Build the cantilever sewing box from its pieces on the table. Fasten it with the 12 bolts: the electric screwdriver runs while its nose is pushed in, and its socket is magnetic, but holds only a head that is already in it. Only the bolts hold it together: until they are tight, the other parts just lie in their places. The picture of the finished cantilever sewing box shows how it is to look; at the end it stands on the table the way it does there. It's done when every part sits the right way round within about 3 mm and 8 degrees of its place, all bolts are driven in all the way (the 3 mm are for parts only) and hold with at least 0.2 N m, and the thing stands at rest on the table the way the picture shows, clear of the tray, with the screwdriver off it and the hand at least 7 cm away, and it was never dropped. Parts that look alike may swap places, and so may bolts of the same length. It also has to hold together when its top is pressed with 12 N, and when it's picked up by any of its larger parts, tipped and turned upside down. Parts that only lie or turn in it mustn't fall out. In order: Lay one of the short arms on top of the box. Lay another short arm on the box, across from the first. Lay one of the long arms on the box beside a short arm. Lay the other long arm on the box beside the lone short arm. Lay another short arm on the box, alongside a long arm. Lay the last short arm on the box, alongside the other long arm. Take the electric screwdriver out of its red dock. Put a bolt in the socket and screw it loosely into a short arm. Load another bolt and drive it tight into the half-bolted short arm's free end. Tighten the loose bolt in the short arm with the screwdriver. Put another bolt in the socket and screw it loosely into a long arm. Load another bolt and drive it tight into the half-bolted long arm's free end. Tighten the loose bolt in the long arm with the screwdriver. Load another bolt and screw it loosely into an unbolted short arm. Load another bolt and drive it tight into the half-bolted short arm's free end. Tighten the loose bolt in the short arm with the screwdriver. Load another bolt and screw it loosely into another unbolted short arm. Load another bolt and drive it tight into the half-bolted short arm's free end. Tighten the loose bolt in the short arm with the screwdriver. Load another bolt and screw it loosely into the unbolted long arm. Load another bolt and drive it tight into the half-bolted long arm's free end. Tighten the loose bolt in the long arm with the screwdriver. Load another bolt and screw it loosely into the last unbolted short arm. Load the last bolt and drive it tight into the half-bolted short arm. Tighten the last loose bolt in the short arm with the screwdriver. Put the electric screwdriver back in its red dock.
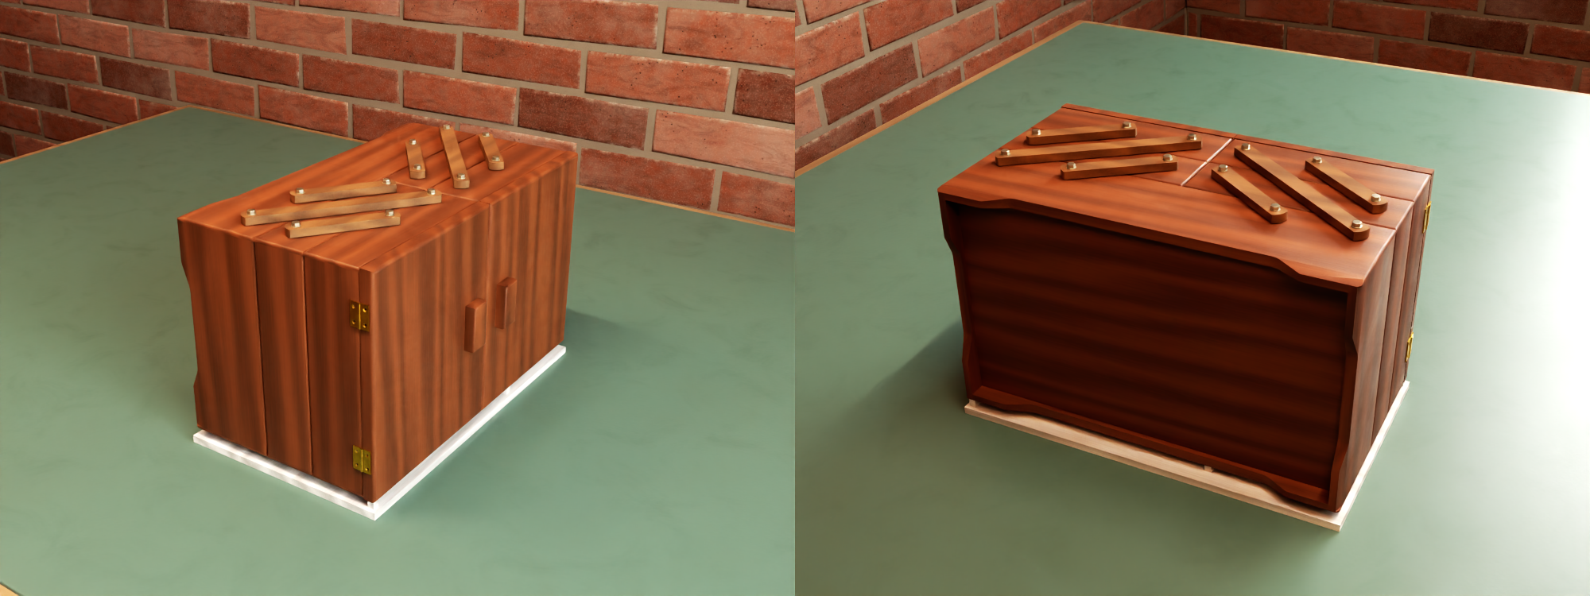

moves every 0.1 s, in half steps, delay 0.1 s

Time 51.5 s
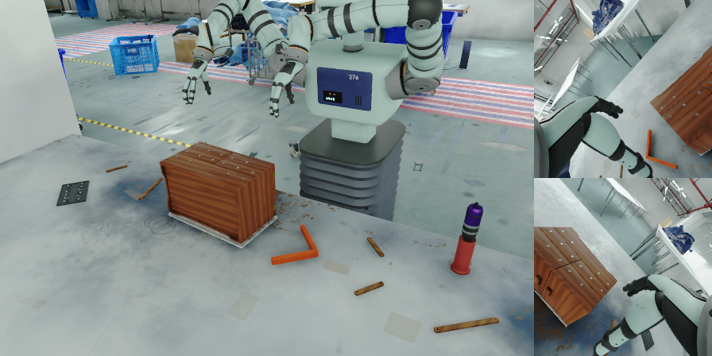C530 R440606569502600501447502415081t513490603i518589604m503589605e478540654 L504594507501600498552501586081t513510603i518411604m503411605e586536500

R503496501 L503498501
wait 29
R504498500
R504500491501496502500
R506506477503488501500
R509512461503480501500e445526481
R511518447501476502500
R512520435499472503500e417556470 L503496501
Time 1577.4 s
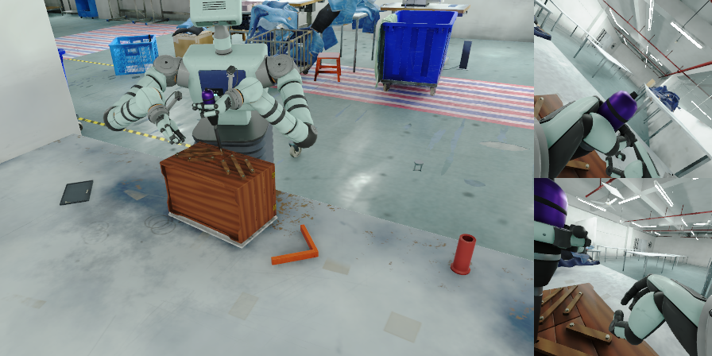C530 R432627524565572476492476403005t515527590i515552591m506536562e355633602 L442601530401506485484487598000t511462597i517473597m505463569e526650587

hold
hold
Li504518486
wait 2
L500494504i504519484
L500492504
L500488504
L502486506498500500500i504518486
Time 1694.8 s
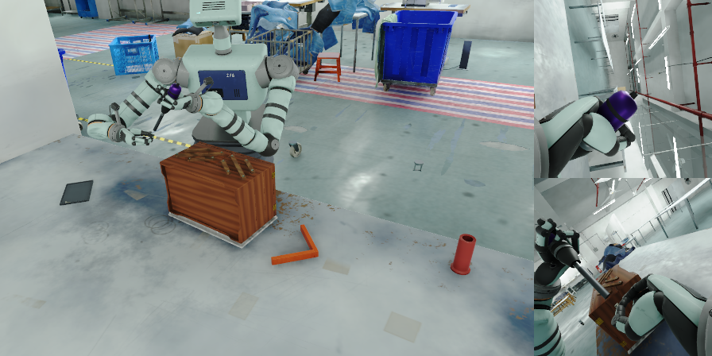C530 R401636558595516528526510404000t516534590i516545590m505538553e338653636 L413592547420440491507475597000t511462596i517473598m505463569e493665601

L502504502i504519485e506502500
L502506502i504519484
L500506502
L500504502
R502496502 L502500502i504518485
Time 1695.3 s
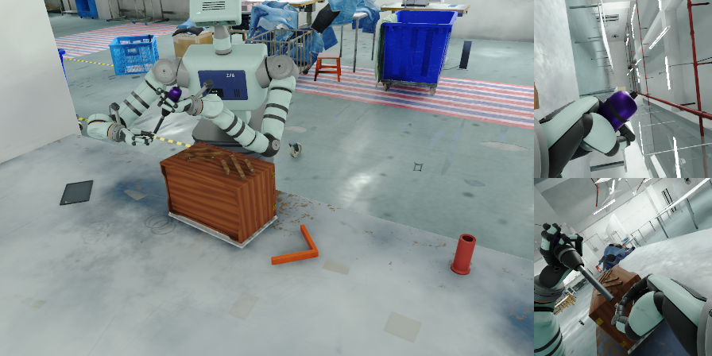C530 R401636558595516528526511404000t516534590i516545590m505538553e338653636 L412594547420440491507475597000t511462597i517474597m505463569e493666603

L502498502i504517486
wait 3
Li503517487
Rt500511492
hold
Li504519485
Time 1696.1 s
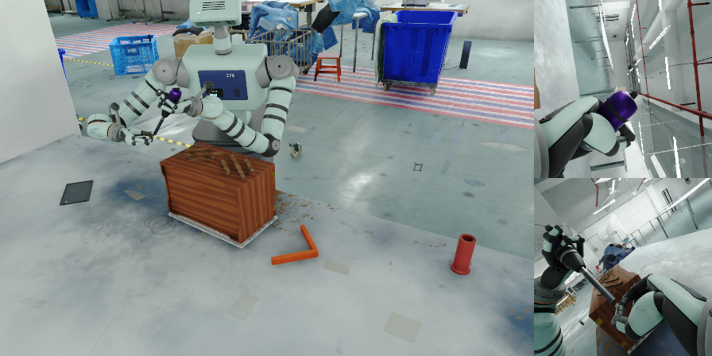C530 R401636558595516528526510404000t516534590i516545591m505538553e338653636 L412595546420440491507475597000t511462596i517473598m505463569e493666603

Li504519484
hold
hold
Li504518485
Li504517486
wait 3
Li503517487
hold
hold
Li504519485
Li504519484
hold
hold
Li504518485
Li504517486
hold
L496496504
L494496506
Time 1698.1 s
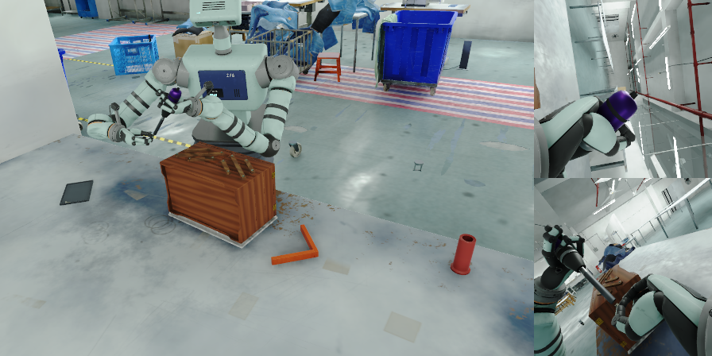C530 R401636558595516528526511404000t516534590i516545591m505538553e338653636 L412595547420440491507475597000t511462597i517474597m505463569e493666603

L496498504i503517487
L498500502
L500502502
L500500504i504519485
Ri502492496 Li504519484
